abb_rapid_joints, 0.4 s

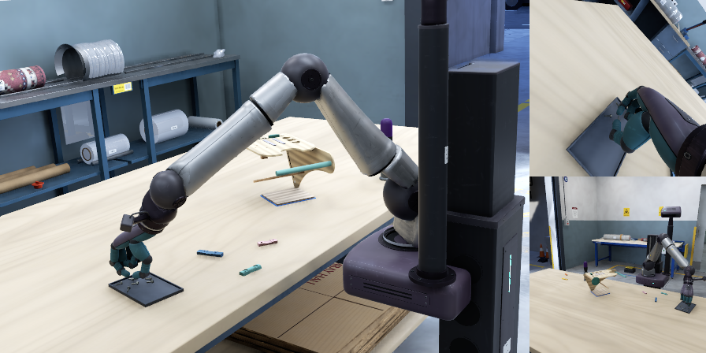R joints -47 39 7 84 -49 39 78, 492 435 27, 0 0 -100, 99 13 0, 2, tips 18 34 107, 18 59 108, 7 44 74, -10 40 66, -21 39 60. Torso joints 497. Base. Camera -560 1277 622, 60 -75 -28, -79 -61 -6
MoveAbsJ [-47.1,39.2,6.5,83.8,-49.4,38.9,77.8], vmax, fine, tool0;
g_MoveTo 2.3;
Set_thumb [17.6,34.2,106.6];
Set_index [18.5,59.5,108.3];
Set_middle [6.6,43.6,74.3];
Set_ring [-10.3,40.1,65.9];
Set_little [-21.3,39.0,59.6];
Set_torso [497.5];
Set_base [0.0,0.0,0.0];

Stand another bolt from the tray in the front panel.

MoveAbsJ [-47.1,39.7,6.4,83.6,-49.6,38.3,78.1], vmax, fine, tool0;
g_MoveTo 2.0;
Set_thumb [17.6,34.3,106.6];
Set_index [18.4,59.4,108.3];
Set_middle [6.7,43.4,74.6];
Set_ring [-10.3,40.0,65.9];
Set_little [-20.7,39.1,59.2];
Set_base [0.0,-0.2,0.0];
